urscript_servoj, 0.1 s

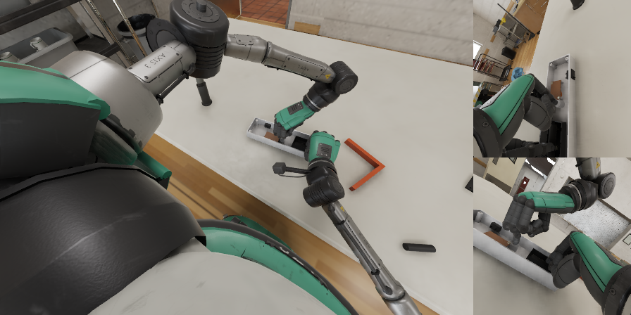R joints 21 23 -58 114 -34 -53 66, 476 44 37, 52 22 -82, 81 17 56, 0, tips 21 44 80, 18 45 124, 6 43 74, -10 40 66, -22 38 60. L joints 96 19 -111 74 -79 104 -1, 467 131 37, -10 -10 -99, 61 -80 2, 0, tips 21 -44 80, 17 -49 125, 6 -44 74, -10 -40 66, -22 -39 59. Torso joints 221. Base. Head 35 54. Camera 121 42 493, 35 34 -87, 57 -82 -9
servoj([0.3676, 0.4038, -1.0040, 1.9880, -0.5979, -0.9260, 1.1586]) # right
rq_move(255) # right
set_thumb([0.021, 0.044, 0.080]) # right
set_index([0.018, 0.045, 0.124]) # right
set_middle([0.006, 0.043, 0.074]) # right
set_ring([-0.010, 0.040, 0.066]) # right
set_little([-0.022, 0.038, 0.060]) # right
servoj([1.6735, 0.3364, -1.9308, 1.2969, -1.3773, 1.8193, -0.0152]) # left
rq_move(255) # left
set_thumb([0.021, -0.044, 0.080]) # left
set_index([0.017, -0.049, 0.125]) # left
set_middle([0.006, -0.044, 0.074]) # left
set_ring([-0.010, -0.040, 0.066]) # left
set_little([-0.022, -0.039, 0.059]) # left
set_torso([0.221])
set_base([0.000, 0.000, 0.0000])
set_head([0.6165, 0.9430])

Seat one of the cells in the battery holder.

servoj([0.3672, 0.4011, -1.0056, 1.9855, -0.5997, -0.9269, 1.1581]) # right
set_thumb([0.021, 0.045, 0.081]) # right
set_index([0.017, 0.047, 0.125]) # right
set_middle([0.006, 0.043, 0.075]) # right
set_little([-0.022, 0.038, 0.059]) # right
servoj([1.6654, 0.3370, -1.9351, 1.2950, -1.3783, 1.8140, -0.0176]) # left
set_index([0.015, -0.063, 0.127]) # left
set_middle([0.006, -0.043, 0.074]) # left
set_ring([-0.010, -0.040, 0.065]) # left
set_head([0.6152, 0.9430])
